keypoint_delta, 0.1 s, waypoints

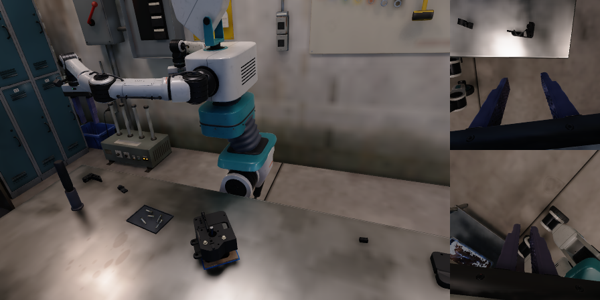R -249 465 1435, 0 100 -1, 99 0 13, 18. L -646 444 1171, -1 100 0, -97 -1 25, 56. Base. Camera 703, -4 48 87, 100 9 0

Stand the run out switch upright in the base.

R500500500 L500500500500500501499500499 B440500502
